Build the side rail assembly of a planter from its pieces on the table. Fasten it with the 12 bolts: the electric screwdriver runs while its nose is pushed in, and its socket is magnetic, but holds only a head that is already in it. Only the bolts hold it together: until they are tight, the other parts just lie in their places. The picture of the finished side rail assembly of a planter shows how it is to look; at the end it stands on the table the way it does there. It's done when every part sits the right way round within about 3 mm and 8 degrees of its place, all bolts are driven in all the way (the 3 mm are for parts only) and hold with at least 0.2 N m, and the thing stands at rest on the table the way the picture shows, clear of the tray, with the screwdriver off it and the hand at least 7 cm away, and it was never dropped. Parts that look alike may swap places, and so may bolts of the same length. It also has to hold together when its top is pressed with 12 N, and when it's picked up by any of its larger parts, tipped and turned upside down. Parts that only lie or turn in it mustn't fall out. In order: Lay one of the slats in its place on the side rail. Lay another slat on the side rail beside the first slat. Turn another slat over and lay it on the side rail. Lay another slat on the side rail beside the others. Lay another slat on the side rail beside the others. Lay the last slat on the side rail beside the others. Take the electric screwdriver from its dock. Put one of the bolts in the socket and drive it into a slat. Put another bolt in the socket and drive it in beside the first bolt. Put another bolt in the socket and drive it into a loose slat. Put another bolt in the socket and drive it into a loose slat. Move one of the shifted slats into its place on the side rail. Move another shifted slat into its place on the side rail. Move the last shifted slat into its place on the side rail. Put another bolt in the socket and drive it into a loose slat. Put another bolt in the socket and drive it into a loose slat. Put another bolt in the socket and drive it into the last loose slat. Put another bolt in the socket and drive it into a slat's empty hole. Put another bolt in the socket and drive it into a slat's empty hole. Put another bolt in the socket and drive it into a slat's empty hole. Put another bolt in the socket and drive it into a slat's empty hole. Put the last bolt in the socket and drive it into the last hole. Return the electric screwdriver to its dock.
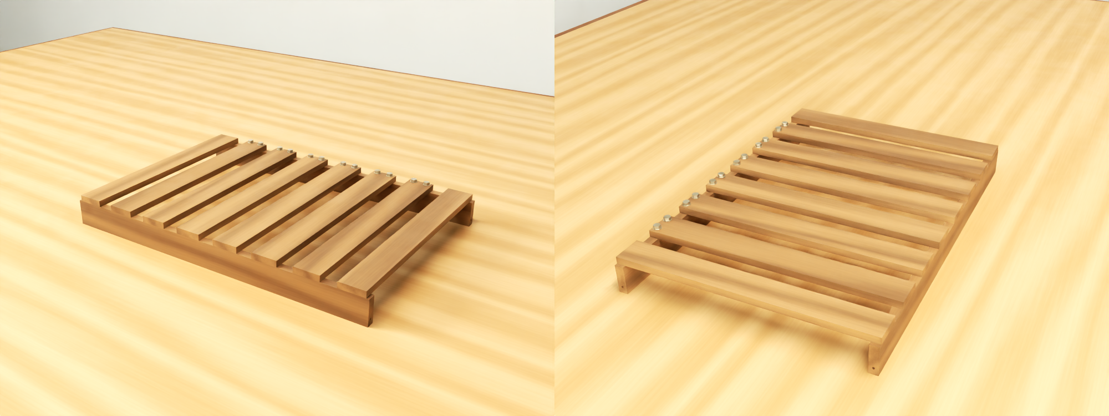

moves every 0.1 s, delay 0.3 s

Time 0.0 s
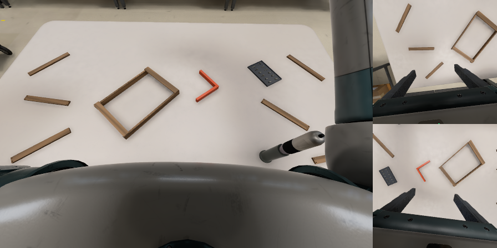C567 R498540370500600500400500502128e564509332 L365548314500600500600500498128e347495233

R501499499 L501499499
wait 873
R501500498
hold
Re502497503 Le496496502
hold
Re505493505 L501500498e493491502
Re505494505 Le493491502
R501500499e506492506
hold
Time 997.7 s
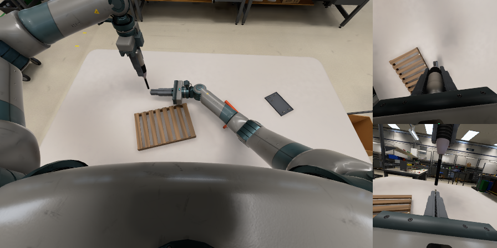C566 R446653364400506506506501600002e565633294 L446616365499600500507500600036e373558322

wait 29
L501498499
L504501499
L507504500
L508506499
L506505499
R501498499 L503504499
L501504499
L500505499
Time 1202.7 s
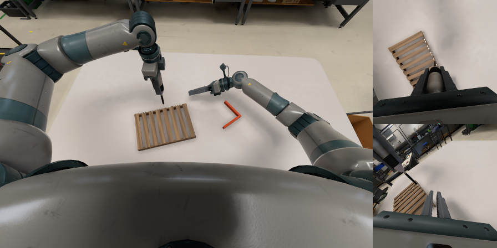C566 R505657365413549506540563566012e613613293 L465631349499600500506500600036e384574326

R574506502473522482500
R574507503474523482500
R575507503475525482500
R575506503477526482500
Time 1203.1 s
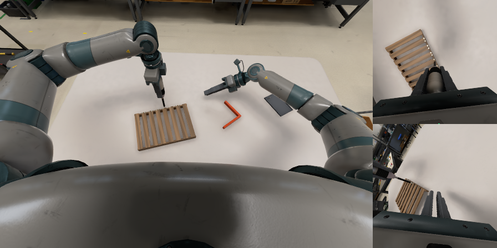C566 R528659366425566505564570533012e625600293 L465635349499600500506500600036e384576325

R576504502478527481500
R576503500480528481503
R575503499481529481500
R575503500482530481497
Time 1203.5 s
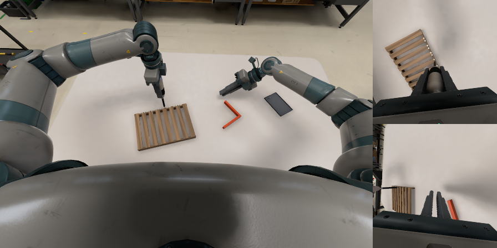C566 R552661368440580504580560496012e633591291 L465635349499600500506500600036e384576325

R574503501484531481500
R573502502486531481500
R572502502488532481500
R572501504489532481500
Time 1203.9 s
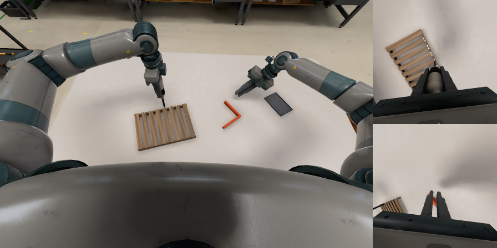C566 R575662368459591503583539459012e638583290 L465635349499600500506500600036e384576325

R573503505491533481500
R575506506493532481503
R572510505495531482500
R563514502497528483500
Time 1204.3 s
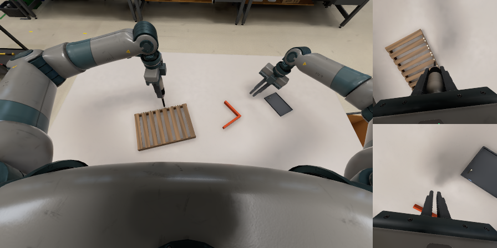C566 R595664370476597501571519432012e640579289 L465635349499600500506500600036e384576325

R547515500498522487497
R527514498
R511510497
hold
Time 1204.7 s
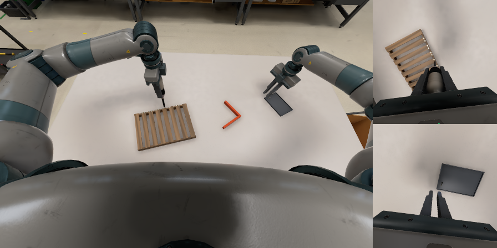C566 R619668372496600500544502410012e640578290 L465635349499600500506500600036e384576325

hold
R499499499500500499500
R499499499500500499503
hold
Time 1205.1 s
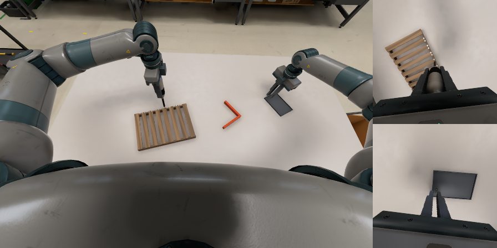C566 R622671371499600500539500408012e639579290 L465635349499600500506500600036e383576325

R499499499500500500497
hold
R499498499
hold
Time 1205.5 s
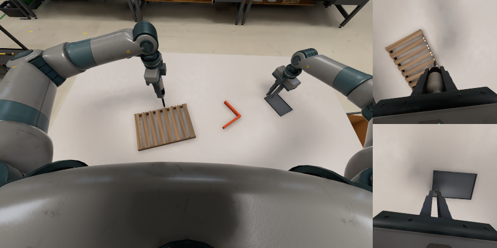C566 R622671371500600500539500408010e639579290 L465635349499600500506500600036e384576325

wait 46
L500499499
L500500499
L501502499
L501503499
L501504499
L500503500
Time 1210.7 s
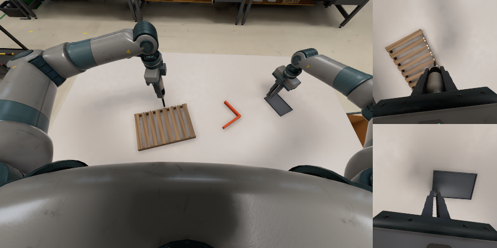C566 R622671371500600500539500408010e639579290 L465635349499600500506500600036e384576325

L499502500
L499502499
L499502499
L499502499
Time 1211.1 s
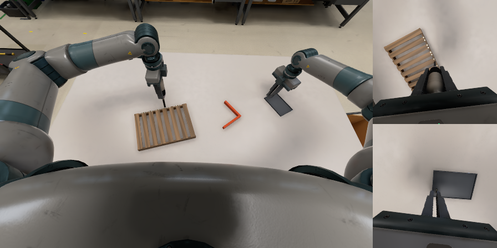C566 R622671371500600500539500408010e639579290 L466637349499600500506500600036e384577325

L499501499
hold
hold
hold
